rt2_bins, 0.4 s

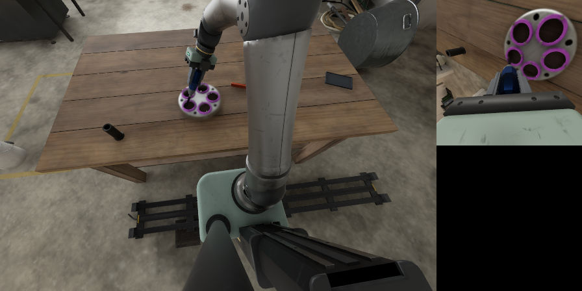R 502 178 172, -17 43 -89, 31 -83 -46, 33. Base. Camera -8 142 630, 40 -5 -92, -13 -99 0

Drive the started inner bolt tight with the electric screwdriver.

0 137 140 144 67 106 130 201 128 128 128
